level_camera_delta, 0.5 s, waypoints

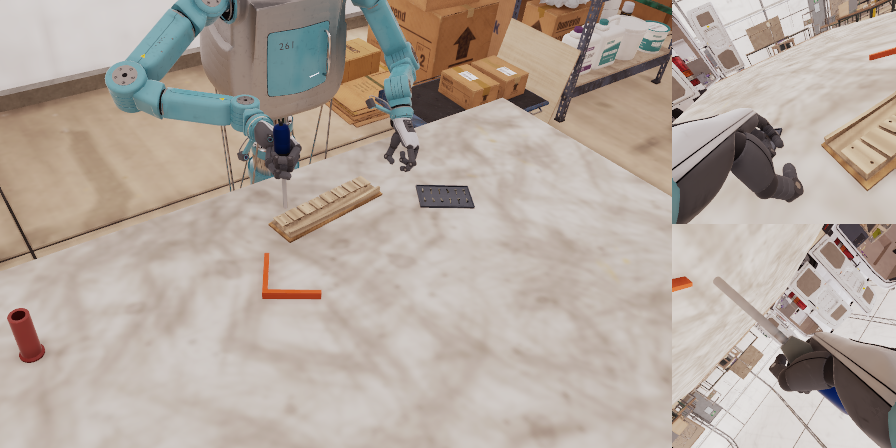R -75 782 1101, -8 2 -100, 100 -3 -8, 0, tips 36 66 101, 19 34 73, 5 34 73. L 226 1010 1465, -23 93 -27, -59 9 80, 17, tips 17 -24 106, 17 -69 107, 7 -44 74. Base. Camera 1060, 4 64 77, 100 -6 0

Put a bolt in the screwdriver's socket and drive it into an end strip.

R500499500501500500500t498507496i502512481m501509481 L546495483538565480494t500496499i501510498m500500499
